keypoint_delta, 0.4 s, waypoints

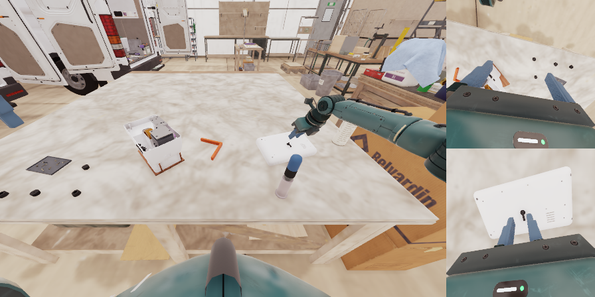R 326 391 558, -14 89 43, 95 0 30, 26. L -468 143 256, 0 100 0, -100 0 0, 110. Base. Head 0 40. Camera 524, 0 64 77, 100 0 0

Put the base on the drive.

R501556509498497504497497505 L500501500
